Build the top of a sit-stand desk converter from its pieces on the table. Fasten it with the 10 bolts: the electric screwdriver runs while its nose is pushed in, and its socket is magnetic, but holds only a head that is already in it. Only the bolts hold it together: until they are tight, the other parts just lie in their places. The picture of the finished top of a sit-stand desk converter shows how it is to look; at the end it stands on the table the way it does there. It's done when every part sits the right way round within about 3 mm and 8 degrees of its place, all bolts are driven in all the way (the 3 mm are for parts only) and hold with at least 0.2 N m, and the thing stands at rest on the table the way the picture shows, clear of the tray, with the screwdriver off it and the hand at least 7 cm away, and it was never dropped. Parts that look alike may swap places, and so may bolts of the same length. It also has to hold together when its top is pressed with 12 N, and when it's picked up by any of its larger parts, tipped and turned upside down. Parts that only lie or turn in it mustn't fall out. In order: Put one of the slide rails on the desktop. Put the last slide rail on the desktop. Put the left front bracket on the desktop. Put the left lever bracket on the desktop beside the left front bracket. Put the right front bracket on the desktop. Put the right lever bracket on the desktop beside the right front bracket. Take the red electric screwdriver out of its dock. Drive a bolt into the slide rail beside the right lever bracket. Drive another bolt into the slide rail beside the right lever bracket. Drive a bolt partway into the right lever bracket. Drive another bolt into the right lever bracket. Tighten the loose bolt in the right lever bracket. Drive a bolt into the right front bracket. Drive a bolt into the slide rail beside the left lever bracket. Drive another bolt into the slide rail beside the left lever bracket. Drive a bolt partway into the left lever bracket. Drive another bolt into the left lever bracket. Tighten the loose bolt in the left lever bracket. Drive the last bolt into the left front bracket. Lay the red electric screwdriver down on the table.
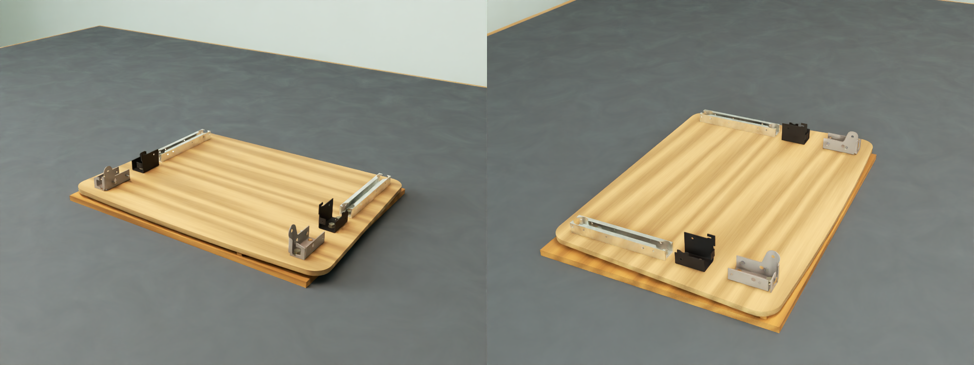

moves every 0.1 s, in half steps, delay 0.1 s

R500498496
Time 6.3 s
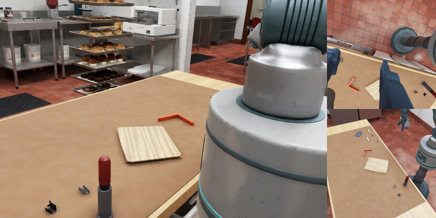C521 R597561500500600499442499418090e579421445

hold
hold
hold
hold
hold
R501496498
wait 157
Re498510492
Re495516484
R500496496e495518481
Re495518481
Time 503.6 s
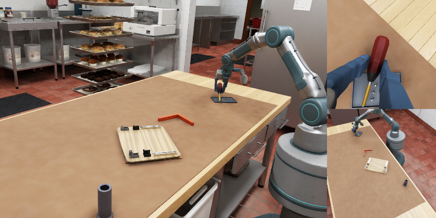C521 R603643718504593538599501488030e644538619

R504492493497512464500
R503492495497512464500
R503492495499510470500
R501494494500506484500
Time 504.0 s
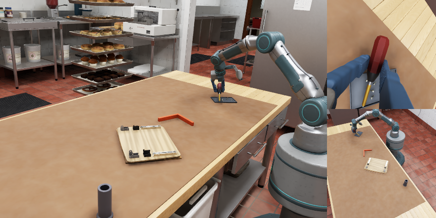C521 R604642717530590533595476480030e635546622

R502494497500502496500
R503492502501500498500
R504488509
R504484518502498505500
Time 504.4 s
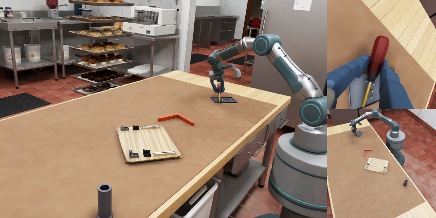C521 R604641718535588532593471478030e632549623

R502482524503496511500
R503480527504496514500
R502482524503496511500
R502488513
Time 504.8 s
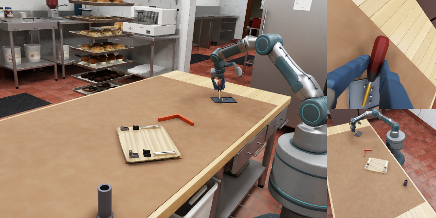C521 R605639723528590534595478480030e635549624

R499494502501500503500
hold
hold
hold
hold
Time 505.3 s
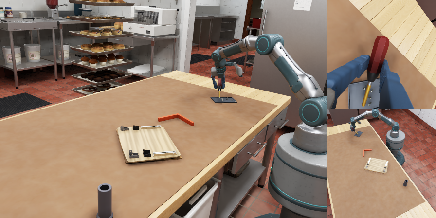C521 R605638724526590535596480480030e636549625

hold
hold
hold
hold
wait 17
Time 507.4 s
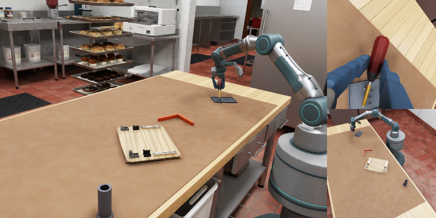C521 R605638724526590535596480480030e636549625

hold
hold
hold
hold
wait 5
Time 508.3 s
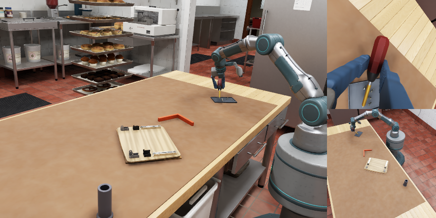C521 R605638724526590535596480480030e636549625

hold
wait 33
R499492497
R495484493
R490472485
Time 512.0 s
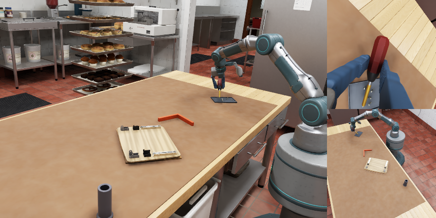C521 R605638724526590535596480480030e636549625

R479454472501500498500
R468442459502498497500
R451448443506496494500
R439462429510496490500
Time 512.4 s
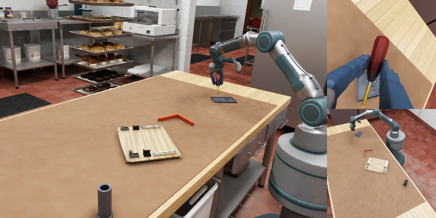C521 R599629718527589536596479481030e635545620

R433474424514496487500
R433478424514494487500
R432478421516492488500
R426474415519492490500
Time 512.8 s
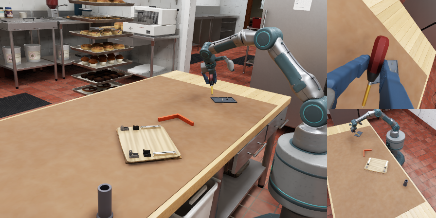C521 R585624703533582546594472482030e628540609

R419472411521490491500
R417474410521488491500
R420476410523488492500
R424474407524488495500
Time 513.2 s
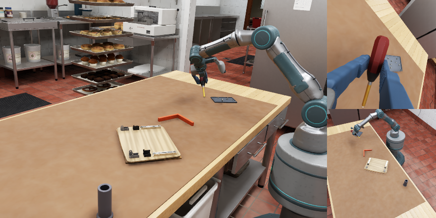C521 R567619685535571561593467485030e620537597

R423474404523486497500
R423474404523484499500
R425478405523484499500
R427480405524482502500
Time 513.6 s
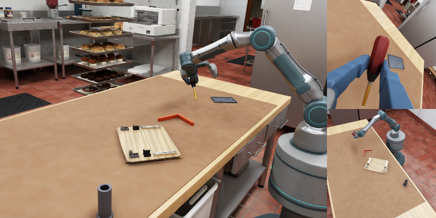C521 R550614665529558576594468489030e613537584

R428480403523480504500
R428478403522480505500
R430480408522480505500
R433486415521480507500
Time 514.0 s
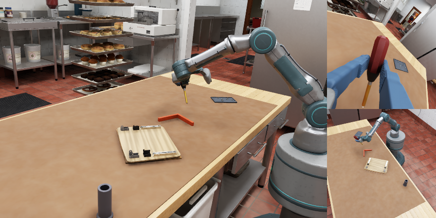C521 R534610644516544588596472497030e608538571

R434486413520476509500
R434484408519474511500
R435484402520474513500
R437488403520472513500
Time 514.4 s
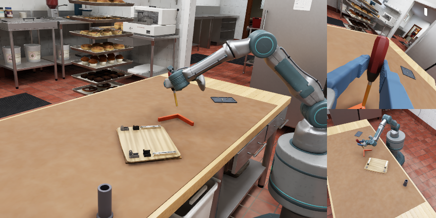C521 R519607625497530595597478510030e604540560

R439490404517470514500
R442490406516468516500
R445490405515468515500
R445490405515468515500
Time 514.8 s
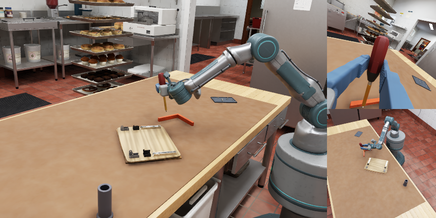C521 R505606604473516595595486529030e602542549

R446490408511466517500
R449492410511464517500
R450492413509462517500
R448492416506462517500
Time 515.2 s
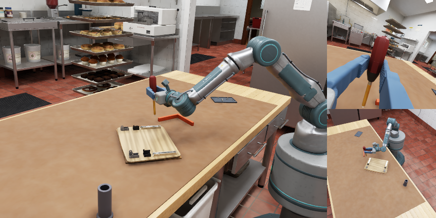C521 R493605584449503586586493551030e601544542

R455498429503468515500
R464504446503472511500
R477510467502482508500
R492516486502490505500
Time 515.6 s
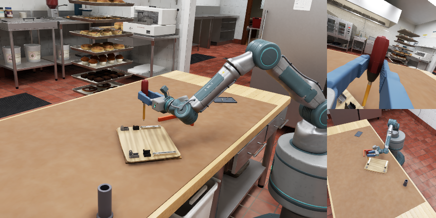C521 R483606570431494572572499569030e600547538

R497520496
R501518503
R503512502
R505506503
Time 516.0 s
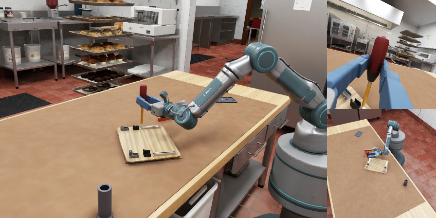C521 R482610569429493570570500571030e598550537

hold
hold
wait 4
R503496499
hold
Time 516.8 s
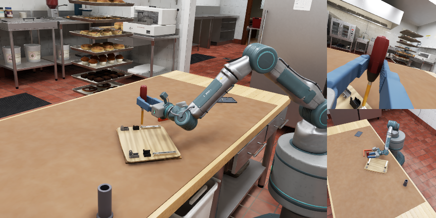C521 R482611569429493570571500571030e597551537

hold
hold
hold
hold
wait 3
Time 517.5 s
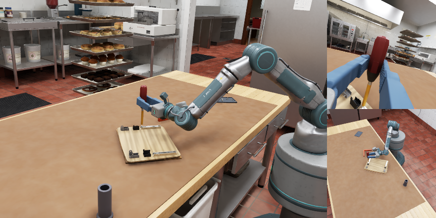C521 R482611569429493570571500571030e597551537

hold
hold
hold
hold
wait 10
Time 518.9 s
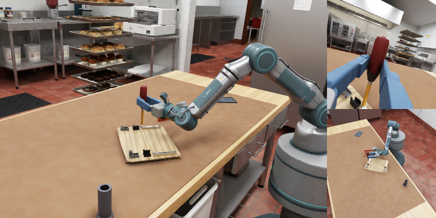C521 R482611569429493570571500571030e597551537

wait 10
R503498502
R502502501
R502506501
R503508499
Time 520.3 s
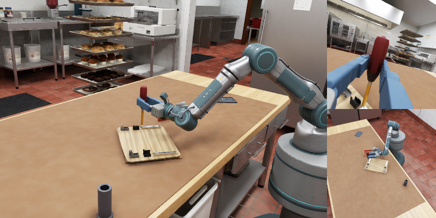C521 R482612569429493570570500571030e597551537

R504508500
R503506502
R503502502
R503502502
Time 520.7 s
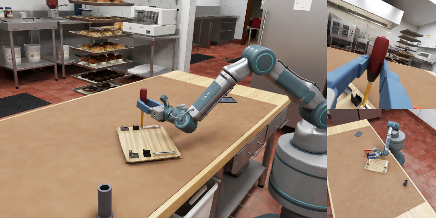C521 R482614569429493570570500571030e596552537

R503502502
R502504501
R502502501
hold
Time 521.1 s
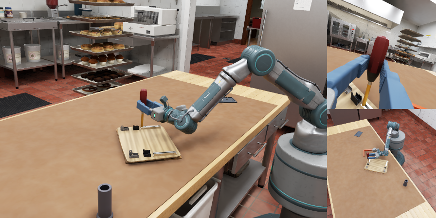C521 R482616569429493570570500571030e595553537

hold
R503498499
hold
hold
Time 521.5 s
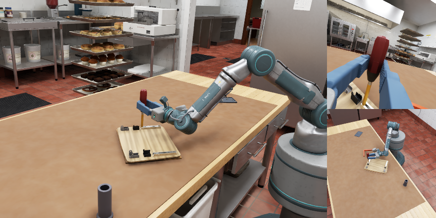C521 R483616569429493570571500571030e595553537

R504498500
hold
hold
R502498501
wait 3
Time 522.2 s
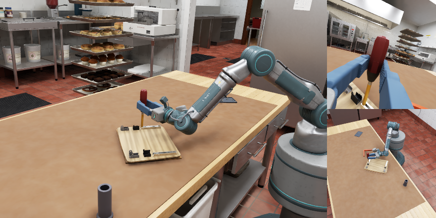C521 R483616569429493570570500571030e595553537

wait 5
R503500499
R503504499
R502506501
R502506501
hold
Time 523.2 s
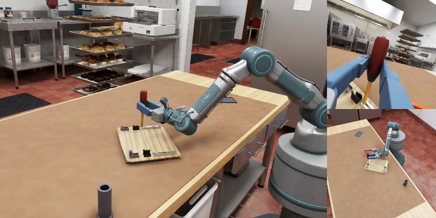C521 R483617569429493570570500571030e595554537

R503502499
hold
hold
hold
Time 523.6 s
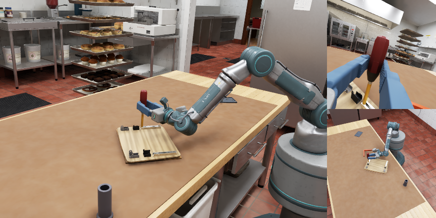C521 R483617569429493570571500571030e595554537

R503502502
hold
R502502501
hold
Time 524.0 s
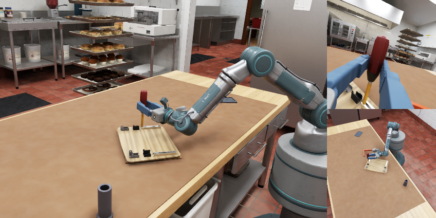C521 R483617569429493570570500571030e595554537

hold
hold
hold
hold
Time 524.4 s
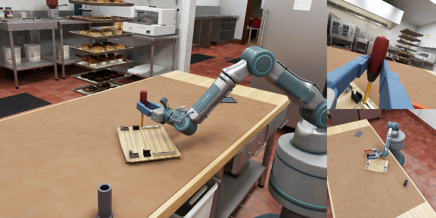C521 R483617569429493570570500571030e595554537

hold
hold
R503502499
hold
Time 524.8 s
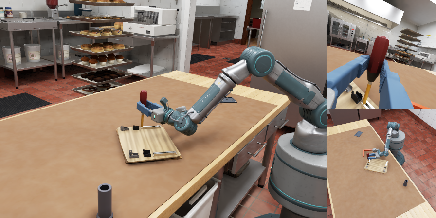C521 R483617569429493570570500571030e595554537

hold
hold
hold
R502502501
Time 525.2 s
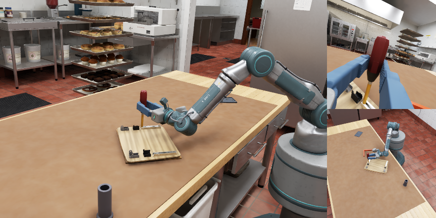C521 R483617569429493570571500571030e595554537

hold
hold
hold
hold
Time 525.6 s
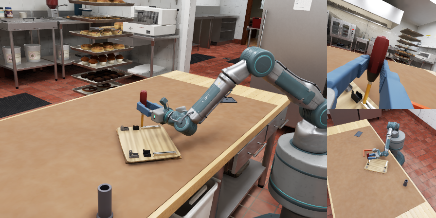C521 R483617569429493570570500571030e595554537

R504502500
hold
hold
R502502501
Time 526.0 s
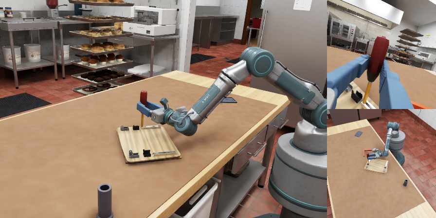C521 R483617569429493570570500571030e595554537

hold
hold
hold
hold
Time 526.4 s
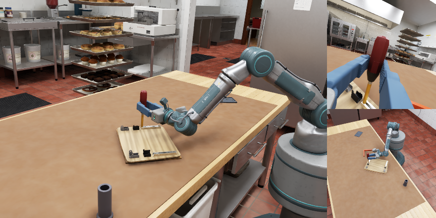C521 R483617569429493570570500571030e595554537

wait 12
R502498501
R502492497502500501500
R509488489510500508500
R515488485513500514500
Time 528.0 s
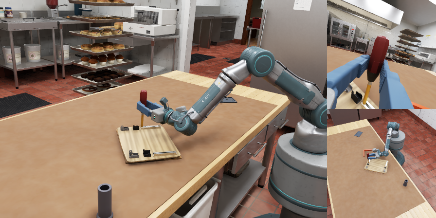C521 R483617569429492570571499571030e595554537

R516490500499500513500
R512492516483500509500
R502492524477498501500
R491494520481498489500
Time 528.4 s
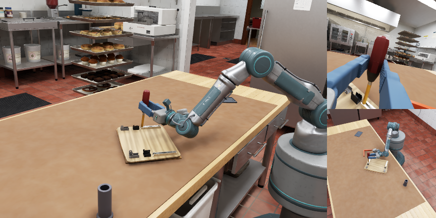C521 R485616569430489570570506571030e595555536

R483496511490500481500
R478496499501500478500
R482492488511500484500
R492488482517498491500
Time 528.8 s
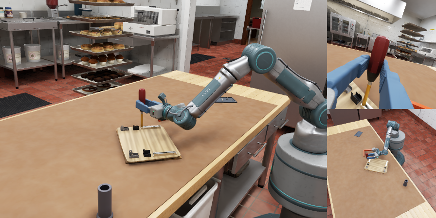C521 R481616571429502571571500571030e596551538

R510490487512498507500
R522492498502500517500
R517496503498500515500
R508496502
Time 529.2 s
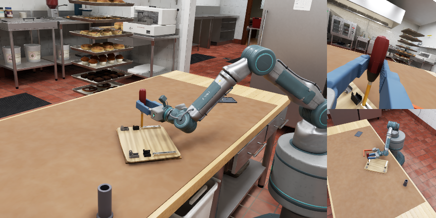C521 R482615569429494570570499571030e596553537

hold
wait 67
R502494501
R502488501
R503478502
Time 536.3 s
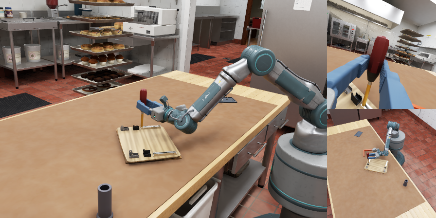C521 R482615569429493570570500571030e596553537

R510462508500502500500
R518448517497504501500
R538450539493514501500
R562464562489526503500
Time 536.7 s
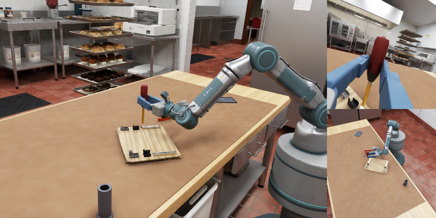C521 R484609571430494571571500570030e599548538

R579482581486538504500
R588496588484546505500
R593502593481548505500
R593504595481550505500
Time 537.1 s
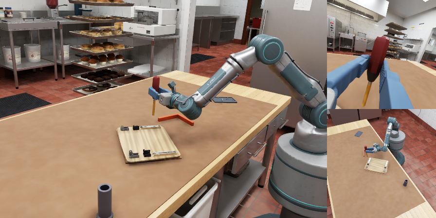C521 R499605586449500586586507551030e603542542

R601502598480552507500
R608504599478554506500
R610504594478552506500
R608504585480550507500
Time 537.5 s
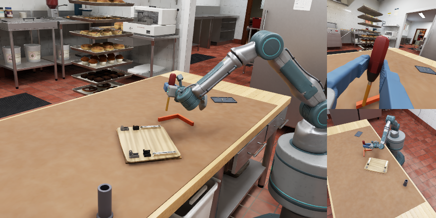C521 R520606606483513598598516515030e605539548

R604506581481548510500
R600506579481546510500
R601508577481546510500
R602510575481546510500
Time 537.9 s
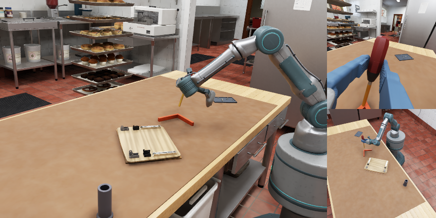C521 R541608624516527595595522478030e609535558

R601510574480546512500
R602510573480546512500
R600510572480546512500
R599512569482544513500
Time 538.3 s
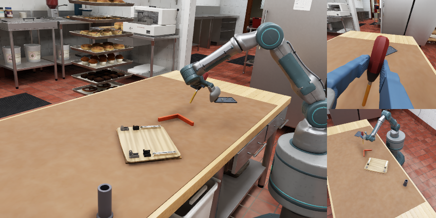C521 R563611639543542580580523445030e614532569

R601514565482542515500
R602514559482542515500
R599512557482542515500
R593514554482542515500
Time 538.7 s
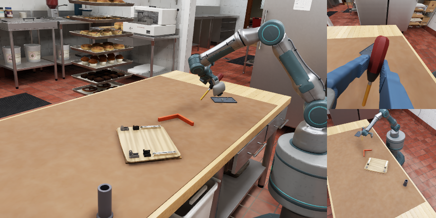C521 R584614653559558556556520420030e621529581

R592514553483542518500
R592512553483540518500
R591512551485538519500
R590514548485538519500
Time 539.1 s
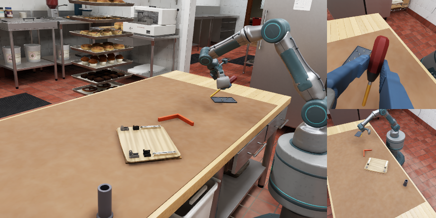C521 R604618665564571528526513404030e629529594

R587516549486540522500
R587518553485542523500
R581520552487538523500
R572524547489532519500
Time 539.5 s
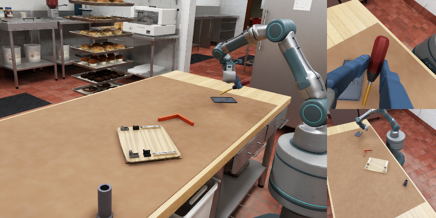C521 R623622675556583500495503400030e640530606

R555536537495520513500
R539548529499510506500
R518546517501504503500
R504534509
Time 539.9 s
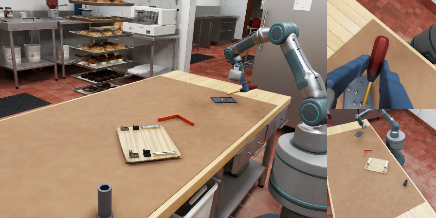C521 R635631684545588486478496403030e647534616

R495520504
R491514500
R489510499
R491506500
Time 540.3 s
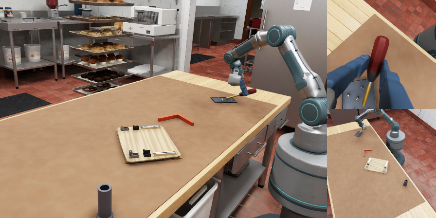C521 R635637686545588486477496403030e646537619

hold
hold
hold
R499496497
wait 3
